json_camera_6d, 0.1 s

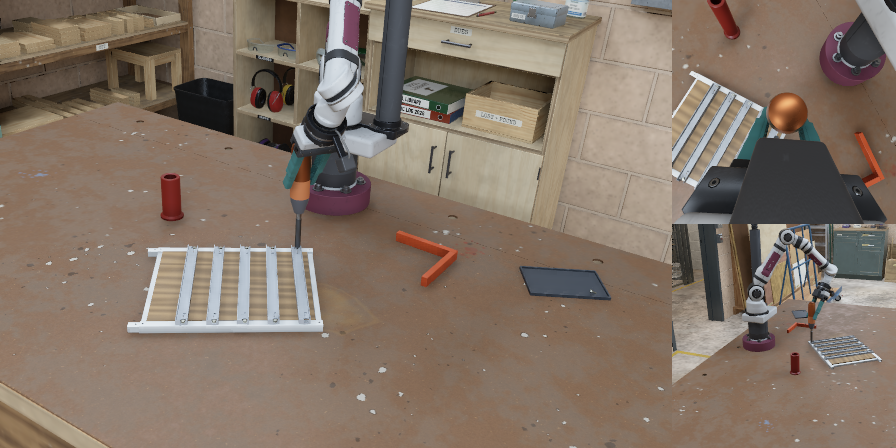R -65 -81 1302, -30 54 79, 88 -17 45, 37. Camera 690, 6 -89 -46
{"arm": {"position": [-0.065, -0.081, 1.302], "rotation": [-0.376, -0.827, 0.418, 0.878, -0.173, 0.447], "gripper": 0.037}}

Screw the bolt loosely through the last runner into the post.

{"arm": {"position": [-0.065, -0.081, 1.302], "rotation": [-0.376, -0.827, 0.418, 0.877, -0.173, 0.448], "gripper": 0.000}}
